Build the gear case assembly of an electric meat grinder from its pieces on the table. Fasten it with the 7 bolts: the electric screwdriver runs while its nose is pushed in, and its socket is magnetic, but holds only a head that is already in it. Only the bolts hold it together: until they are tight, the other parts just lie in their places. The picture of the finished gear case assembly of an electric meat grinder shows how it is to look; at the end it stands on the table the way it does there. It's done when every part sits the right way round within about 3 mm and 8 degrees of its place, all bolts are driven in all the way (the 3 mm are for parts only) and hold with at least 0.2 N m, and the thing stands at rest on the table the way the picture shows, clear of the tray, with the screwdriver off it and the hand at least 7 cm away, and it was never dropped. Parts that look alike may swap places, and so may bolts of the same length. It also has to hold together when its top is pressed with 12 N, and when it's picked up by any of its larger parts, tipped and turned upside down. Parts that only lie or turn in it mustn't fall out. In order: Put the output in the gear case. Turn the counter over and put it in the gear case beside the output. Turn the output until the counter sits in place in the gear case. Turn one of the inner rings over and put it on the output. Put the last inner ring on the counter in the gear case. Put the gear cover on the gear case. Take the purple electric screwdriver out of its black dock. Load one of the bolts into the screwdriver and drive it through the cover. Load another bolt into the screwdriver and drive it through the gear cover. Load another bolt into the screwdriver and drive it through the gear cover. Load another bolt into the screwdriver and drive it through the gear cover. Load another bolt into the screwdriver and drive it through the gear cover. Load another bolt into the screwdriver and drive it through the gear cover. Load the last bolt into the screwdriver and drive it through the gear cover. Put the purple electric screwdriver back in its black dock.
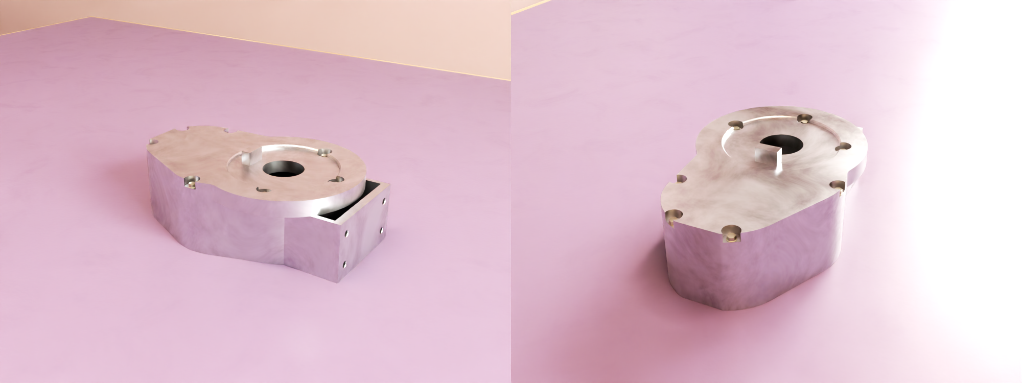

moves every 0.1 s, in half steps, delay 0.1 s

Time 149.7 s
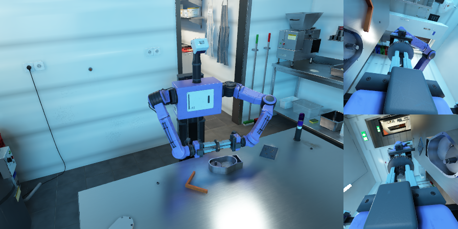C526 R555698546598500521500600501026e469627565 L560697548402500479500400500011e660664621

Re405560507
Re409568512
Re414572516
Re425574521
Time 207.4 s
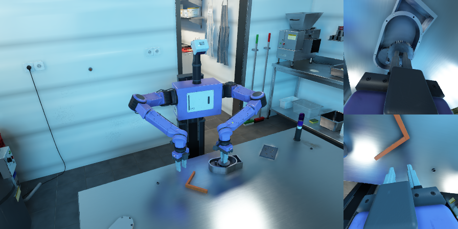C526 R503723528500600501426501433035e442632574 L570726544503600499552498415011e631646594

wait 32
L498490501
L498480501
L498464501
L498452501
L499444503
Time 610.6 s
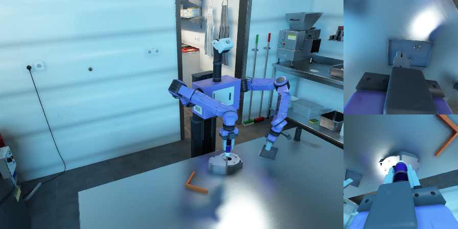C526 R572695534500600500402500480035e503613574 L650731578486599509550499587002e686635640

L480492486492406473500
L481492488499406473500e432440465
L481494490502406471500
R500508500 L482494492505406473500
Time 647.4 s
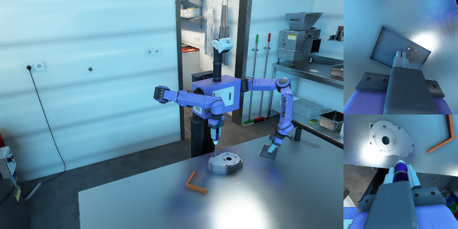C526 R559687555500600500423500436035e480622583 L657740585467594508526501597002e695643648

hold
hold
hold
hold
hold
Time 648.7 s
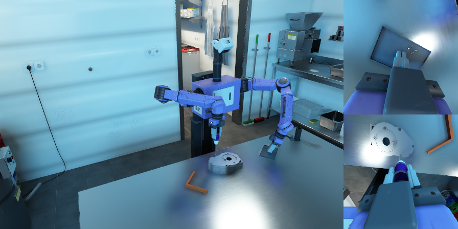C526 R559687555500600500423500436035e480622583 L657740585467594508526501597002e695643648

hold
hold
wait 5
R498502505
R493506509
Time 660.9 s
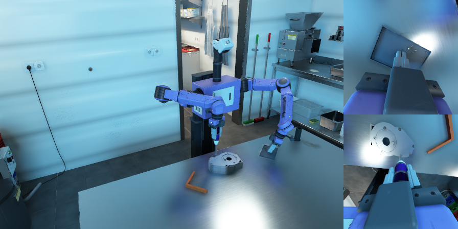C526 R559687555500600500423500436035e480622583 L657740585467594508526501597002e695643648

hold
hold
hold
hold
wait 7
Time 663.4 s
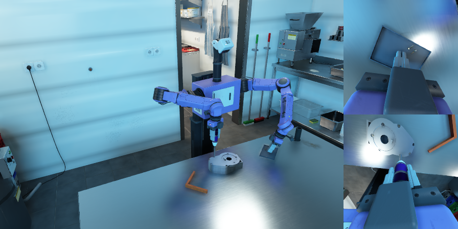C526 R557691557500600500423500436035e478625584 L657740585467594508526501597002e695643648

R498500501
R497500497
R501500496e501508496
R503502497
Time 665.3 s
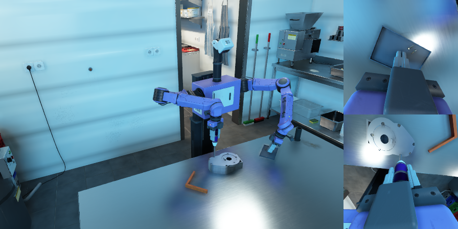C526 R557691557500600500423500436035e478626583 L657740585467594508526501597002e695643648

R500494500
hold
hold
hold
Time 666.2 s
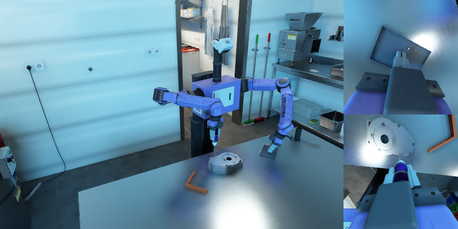C526 R557691557500600500423500436035e478625583 L657740585467594508526501597002e695643648

R499500498
R502500499
R503500501
R501500502
hold
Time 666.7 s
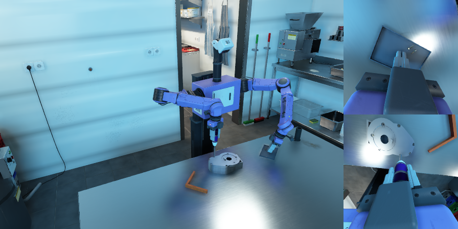C526 R557691557500600500423500436035e478625583 L657740585467594508526501597002e695643648

R497500499
R499500496
R501500497
R504500499
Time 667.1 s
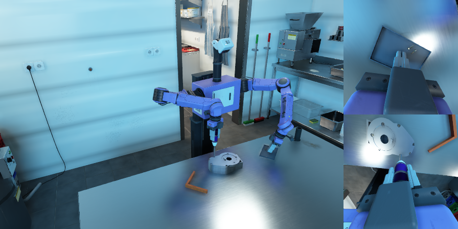C526 R557691557500600500423501436035e478626583 L657740585467594508526501597002e695643648

R505500502
R503500503
R501500504
R497500503
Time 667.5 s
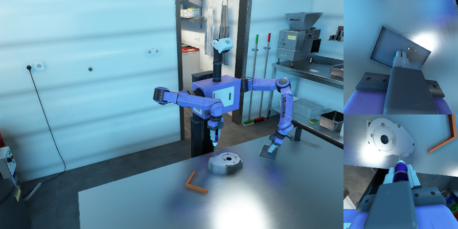C526 R558691557500600500423500436035e478625583 L657740585467594508526501597002e695643648

R496500501
R497502497
R499504498
R502506499
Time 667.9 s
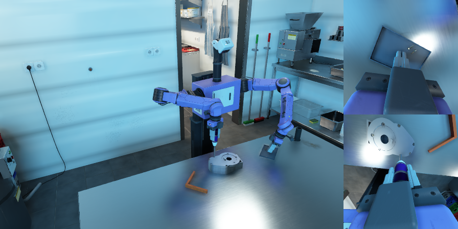C526 R557691557501600500423501436035e478626583 L657740585467594508526501597002e695643648

hold
R502504499
hold
hold
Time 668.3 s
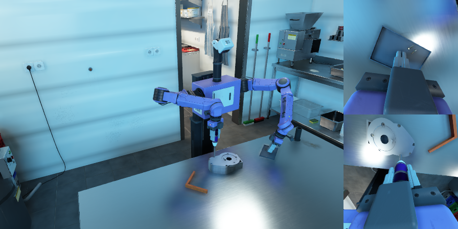C526 R557692557500600500423500436035e478625583 L657740585467594508526501597002e695643648

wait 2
R500502500
R500498500
R500496500
R500494500
hold
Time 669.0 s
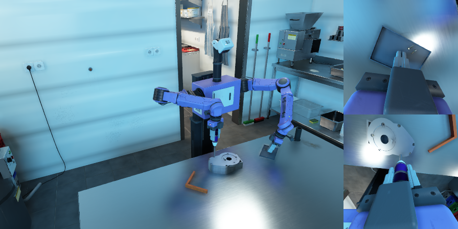C526 R557691557500600500423500436035e478625583 L657740585467594508526501597002e695643648

hold
hold
hold
hold
hold
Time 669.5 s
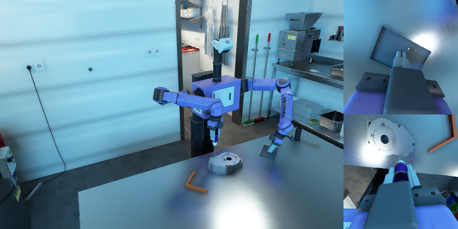C526 R557691557500600500423500436035e478625583 L657740585467594508526501597002e695643648

hold
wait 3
R498500501
hold
R499500498
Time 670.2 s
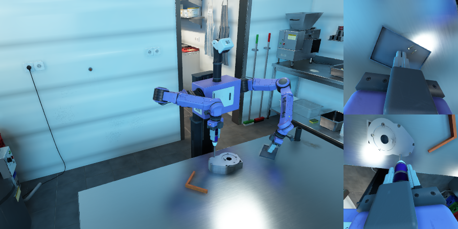C526 R557691557500600500423500436035e478625583 L657740585467594508526501597002e695643648

R503500497
R504500499
R503500503
hold
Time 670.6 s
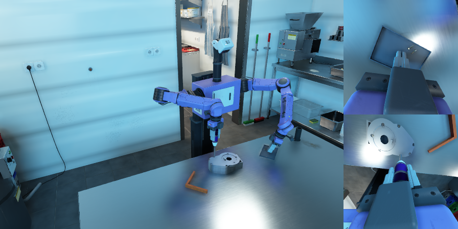C526 R557691557500600500423500436035e479625583 L657740585467594508526501597002e695643648

R499500504
R497500503
R497500499
hold
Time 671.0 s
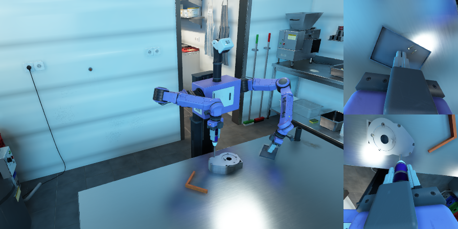C526 R557691557501600500423500436035e478625583 L657740585467594508526501597002e695643648

R501500497
R504502499
hold
R501504502
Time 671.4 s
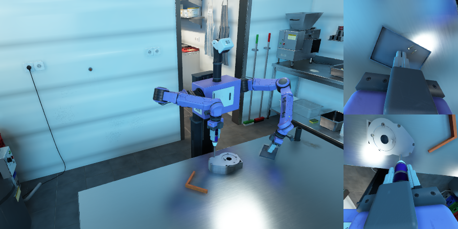C526 R557691557500600500423500436035e479625583 L657740585467594508526501597002e695643648

hold
R498504501
hold
hold
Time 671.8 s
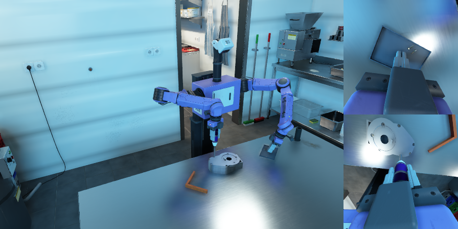C526 R557691557500600500423500436035e478625583 L657740585467594508526501597002e695643648

hold
hold
R500502500
R500496500
R500490500
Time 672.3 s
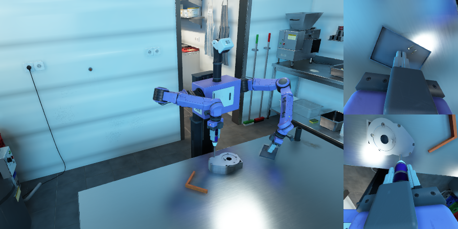C526 R557691557500600500423500436035e478625583 L657740585467594508526501597002e695643648

R503482497
R508474493
R511476490
R511482490
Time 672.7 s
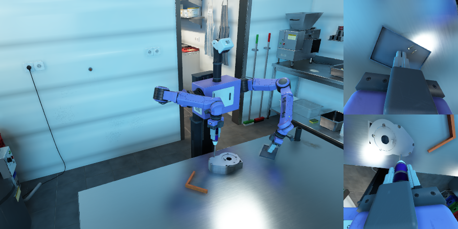C526 R558688556500600500423500436035e479623583 L657740585467594508526501597002e695643648

hold
R503494497
hold
hold
hold
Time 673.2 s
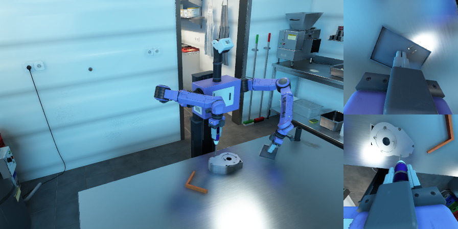C526 R559687555500600500423500436035e480622583 L657740585467594508526501597002e695643648

hold
hold
hold
hold
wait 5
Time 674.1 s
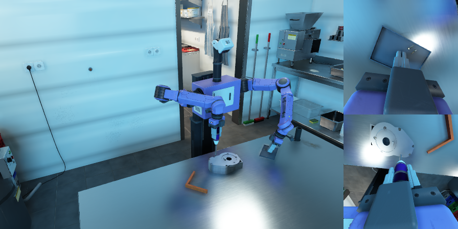C526 R559687555500600500423500436035e480622583 L657740585467594508526501597002e695643648

hold
hold
hold
hold
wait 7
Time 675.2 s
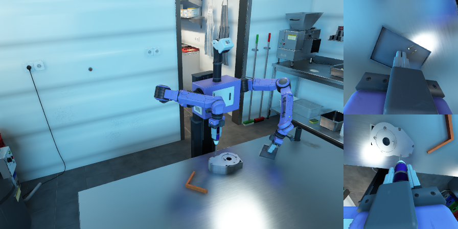C526 R559687555500600500423500436035e480622583 L657740585467594508526501597002e695643648

hold
hold
hold
hold
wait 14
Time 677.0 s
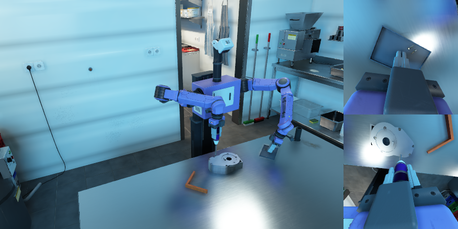C526 R559687555500600500423500436035e480622583 L657740585467594508526501597002e695643648

hold
hold
hold
hold
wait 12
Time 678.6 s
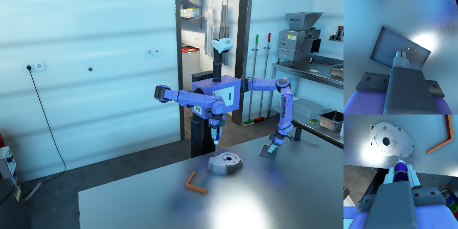C526 R559687555500600500423500436035e480622583 L657740585467594508526501597002e695643648

hold
hold
hold
hold
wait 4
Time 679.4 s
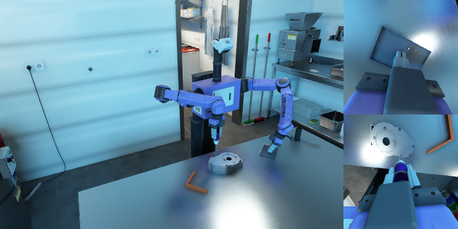C526 R559687555500600500423500436035e480622583 L657740585467594508526501597002e695643648

hold
hold
hold
hold
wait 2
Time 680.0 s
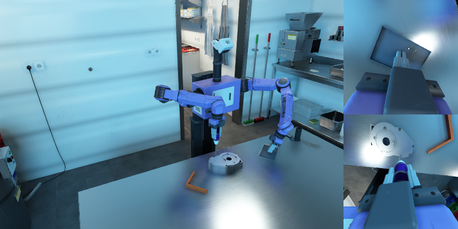C526 R559687555500600500423500436035e480622583 L657740585467594508526501597002e695643648

hold
hold
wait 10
R498500505
R493504511
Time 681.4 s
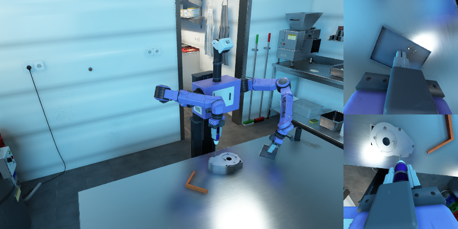C526 R559687555500600500423500436035e480622583 L657740585467594508526501597002e695643648

R490510514
R489514517
R491514512
R496512506
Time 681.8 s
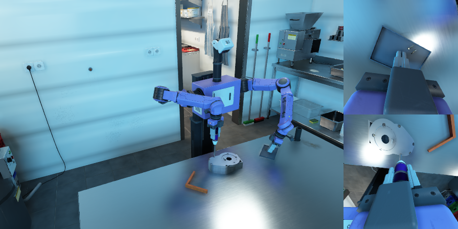C526 R557690557500600500423500436035e478624584 L657740585467594508526501597002e695643648

R498510501e497512497
hold
hold
R501498502
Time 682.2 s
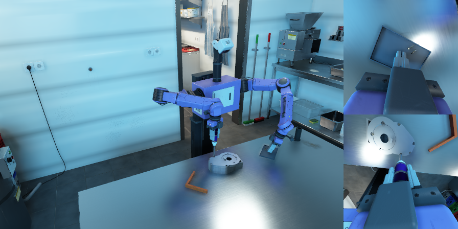C526 R557691558500600500423500436035e477626584 L657740585467594508526501596002e695643648

hold
R499500504
R498500501
R497500499
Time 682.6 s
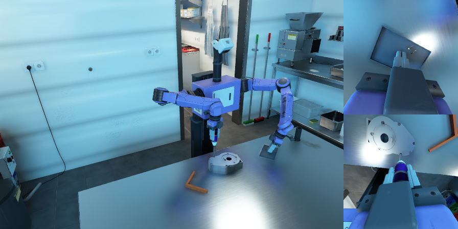C526 R557691558500600500423500436035e477626584 L657740585467594508526501596002e695643648

R499500496
R501500497
R504500499
R504500501
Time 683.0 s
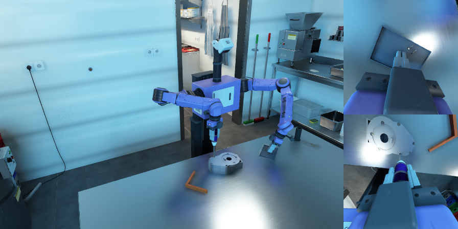C526 R557691558500600500423500436035e478626584 L657740585467594508526501596002e695643648

R503500503
R499500504
hold
R498500501
